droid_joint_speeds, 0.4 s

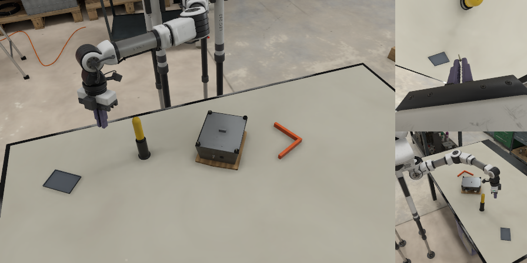R joints 11 105 95 66 80 84 -36, 723 -462 247, 13 -10 -99, 65 76 0, 6. Torso joints 638. Base. Camera 1525 -362 954, -67 18 -72, 30 95 -4

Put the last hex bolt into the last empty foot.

[0.00, 0.00, 0.00, 0.00, 0.00, 0.00, 0.00, 1.00, 0.000, 0.000, 0.180, 0.000]
